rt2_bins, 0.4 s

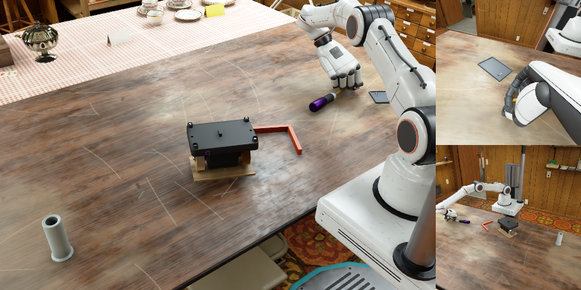R 572 -400 5, -8 -37 -93, -98 21 0, 0, tips 25 59 154, 27 75 156, 9 64 89, -14 61 79, -31 59 72. Camera -271 785 766, 66 -46 -60, -58 -82 0

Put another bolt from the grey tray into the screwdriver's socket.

0 126 132 129 131 128 132 255 128 128 128 128 128 128 128 128 128 128 128 128 128 128 128
